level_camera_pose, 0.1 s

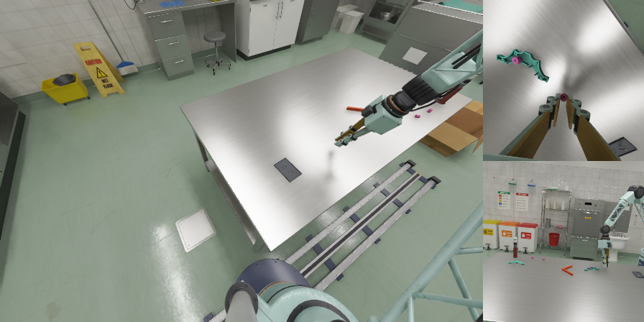R 496 610 536, -26 95 17, -37 7 -93, 17. Base. Head 38 56. Camera 666, 0 83 56, 100 0 0
R624652384474595517463507407017 B500500500 E500500

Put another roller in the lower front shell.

R623652386489599511467507406000
